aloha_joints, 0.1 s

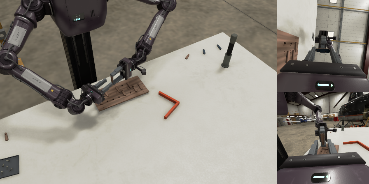R joints 64 46 -101 84 -8 68 -133, 425 -32 152, -34 94 1, 94 34 0, 32. L joints 46 60 -99 112 22 23 140, 411 10 151, 34 -94 0, 0 0 100, 50. Torso joints 711. Base. Camera 1348 -391 1148, -58 34 -74, 51 86 0
[0.799, 1.043, -1.730, 1.961, 0.385, 0.404, 2.438, 0.45, 1.121, 0.806, -1.769, 1.474, -0.143, 1.193, -2.315, 0.29, 0.711, 0.000, 0.000, 0.000]

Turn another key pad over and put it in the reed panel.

[0.798, 1.043, -1.730, 1.961, 0.385, 0.405, 2.438, 0.37, 1.117, 0.797, -1.763, 1.487, -0.141, 1.171, -2.309, 0.29, 0.711, 0.000, 0.000, 0.000]
